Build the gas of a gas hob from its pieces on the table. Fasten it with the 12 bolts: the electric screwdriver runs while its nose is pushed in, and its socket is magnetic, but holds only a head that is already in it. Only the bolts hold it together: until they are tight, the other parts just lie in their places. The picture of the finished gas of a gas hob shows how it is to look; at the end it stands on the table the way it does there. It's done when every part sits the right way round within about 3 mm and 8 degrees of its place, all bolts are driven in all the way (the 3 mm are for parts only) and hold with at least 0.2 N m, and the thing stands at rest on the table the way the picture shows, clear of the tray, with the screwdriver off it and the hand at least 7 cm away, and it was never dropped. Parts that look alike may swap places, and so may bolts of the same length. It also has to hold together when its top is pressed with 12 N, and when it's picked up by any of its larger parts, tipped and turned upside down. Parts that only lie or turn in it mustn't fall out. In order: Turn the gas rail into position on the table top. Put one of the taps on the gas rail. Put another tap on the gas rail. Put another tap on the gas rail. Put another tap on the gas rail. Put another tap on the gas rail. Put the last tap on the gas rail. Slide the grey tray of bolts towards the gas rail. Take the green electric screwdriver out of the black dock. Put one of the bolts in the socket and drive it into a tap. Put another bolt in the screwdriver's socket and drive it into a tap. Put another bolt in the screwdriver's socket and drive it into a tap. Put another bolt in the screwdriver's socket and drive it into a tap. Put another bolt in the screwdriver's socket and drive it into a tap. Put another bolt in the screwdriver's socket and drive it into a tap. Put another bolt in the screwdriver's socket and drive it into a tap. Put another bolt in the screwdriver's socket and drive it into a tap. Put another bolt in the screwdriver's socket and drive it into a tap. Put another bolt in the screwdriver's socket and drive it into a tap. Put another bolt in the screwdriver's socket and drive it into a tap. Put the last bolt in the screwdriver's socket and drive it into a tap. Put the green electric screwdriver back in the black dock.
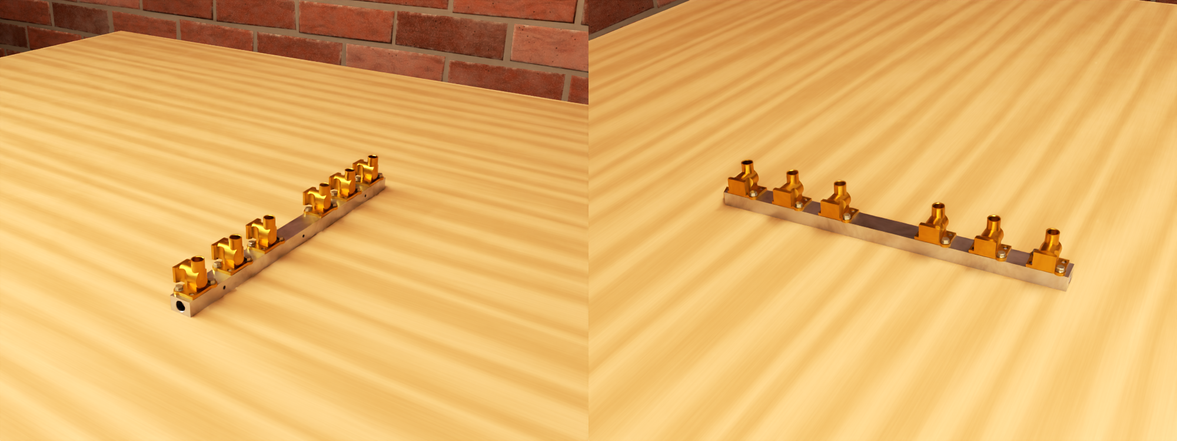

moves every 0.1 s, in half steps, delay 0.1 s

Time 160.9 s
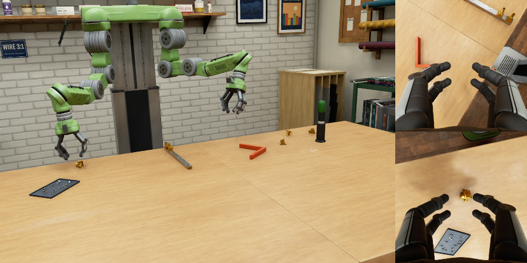C515 R368605590510599499599490504044t519470646i518530646m482531646r482470646e370547668 L537578653474591467422500563040t518528646i518472646m482472646r482528646e493529719

R503498499510586502500
R503500499508586501500
R503500499507586503500
R503500499507588503500
R503498499507588503500
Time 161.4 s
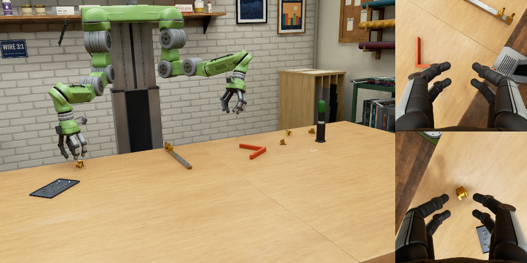C515 R369605590508600500578494438044t519470646i518530646m482531646r482470646e371544667 L537578653474591467422500563040t518528646i518472646m482472646r482528646e493529719

R501498496507590503500
R501498496507588503500e502490490
R503500497507586503500
R504500500505586504500
R504498500505586504500
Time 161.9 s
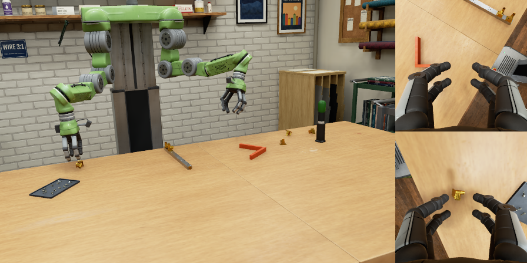C515 R370605588505600501502501400044t519470646i518530646m482531646r482470646e372539665 L537578652474591467422500563040t518528646i518472646m482472646r482528646e493529719

R503498499505588504500
R501498496505590504500
R503500499503590503500
R503500497502590505500
R503500499502590505500e503494493
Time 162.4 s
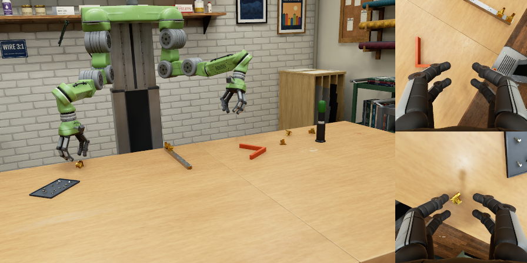C515 R371605588503600502429504430044t519470646i518530646m482531646r482470646e373535663 L537578653474591467422500563040t518528646i518472646m482472646r482528646e493529719

R501498496502588505500e503504493
R503500499502584505500
R504498500503574503500e503502493
R503498499501558503500
R500498500501540503500e502506494
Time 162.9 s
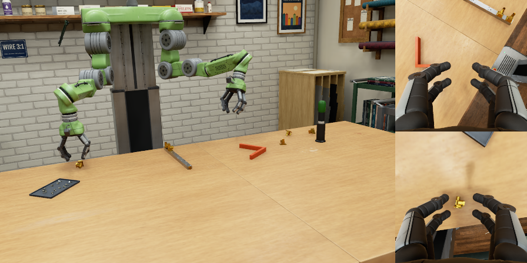C515 R372605587501600503401502488044t519470646i518530646m482531646r482470646e373535662 L537578653474591467422500563040t518528646i518472646m482472646r482528646e493530719

R500498500501524503500 Le501492498
hold
hold
hold
R499496502498500499500
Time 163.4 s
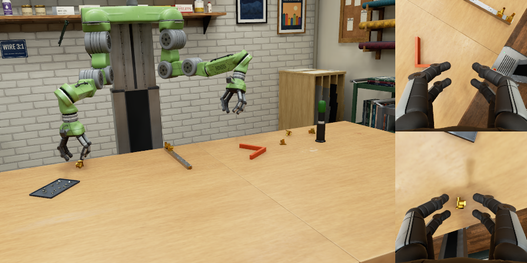C515 R372605586500600504400500503044t519470646i518530646m482531646r482470646e373535661 L537578653473591467422500563040t518528646i518472646m482472646r482528646e493529719

R499498502
hold
hold
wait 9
R499502502
R499516502500502500500
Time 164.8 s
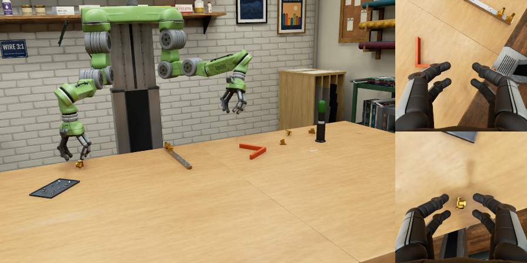C515 R372606586501600503400501503044t519470646i518530646m482531646r482470646e373535661 L537578653474591467422500563040t518528646i518472646m482472646r482528646e493529719

R499530502i500499500m500499500r500501500
R499538502500502500500t500505499i500493499m500493499r500507499
R500538500500504500500t500510498i500485497m500485497r500515497
R499530502t500500501i500501501m500501501r500499501
R499520502t500496501m500505501
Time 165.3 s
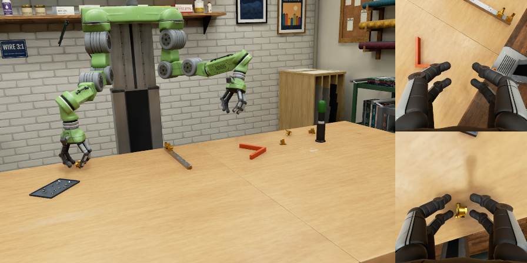C515 R372614586501600504400501506029t519476645i518522645m482522645r482479645e373538660 L537578653474591467422500563040t518528646i518472646m482472646r482528646e493529719

R499508502
hold
Ri500501500
hold
Rt500504500i500495500m500496500r500505500
Rt500505500i500494500r500506500
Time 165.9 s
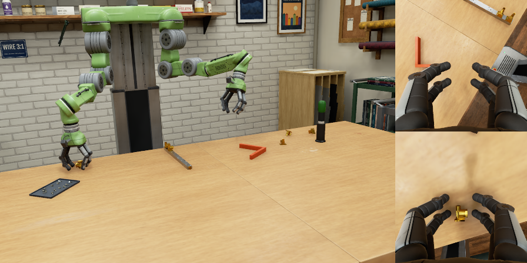C515 R372616586501600503400501506043t519470646i518529647m482529646r482471647e373539660 L537578653474591467422500563040t518528646i518472646m482472646r482528646e493529719

Rm500495500
Rt500505500i500494499m500496500r500506499
Rt500504500i500494500m500496500r500506500
Rt500504500m500496500
Rt500504500i500495500m500496500r500505500
